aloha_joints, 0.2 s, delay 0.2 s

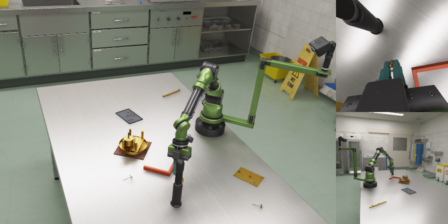R joints -1 38 -6 88 1 49 -24, 527 -9 73, 22 8 -97, -1 -100 -9, 11. Camera 1715 333 1079, -82 -28 -50, -36 93 7
[-0.015, 0.661, -0.104, 1.540, 0.019, 0.860, -0.426, 0.11]

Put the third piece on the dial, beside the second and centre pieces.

[-0.008, 0.673, -0.097, 1.544, 0.025, 0.842, -0.433, 0.11]
